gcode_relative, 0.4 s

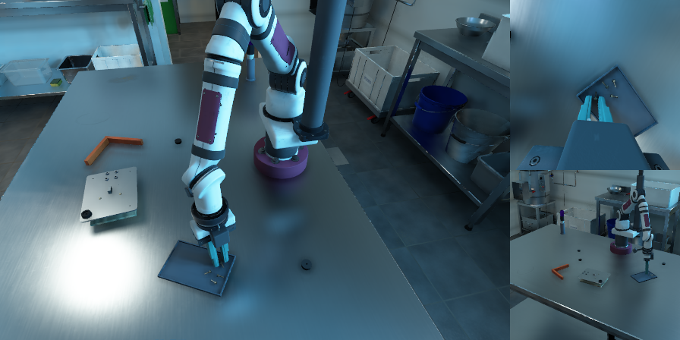R 228 315 16, -2 6 -100, 95 32 0, 12. Camera 218 646 588, -15 -72 -68, -98 20 0

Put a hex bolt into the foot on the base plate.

G91 G1 X0.1 Y0.0 Z-0.9 A0.0 B0.0 C0.0 S0.0
